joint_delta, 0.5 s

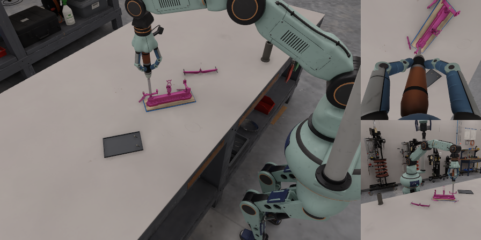R joints -15 46 51 -4 74 -133, 623 161 210, 1 -3 -100, -86 51 -2, 22, tips 0 -25 144, 14 7 142, -14 7 142. Torso joints 253. Base. Camera -13 787 836, 42 -55 -73, -80 -60 -1

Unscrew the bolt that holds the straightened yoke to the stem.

R500496481501524529485t500529484i480483483m519483485
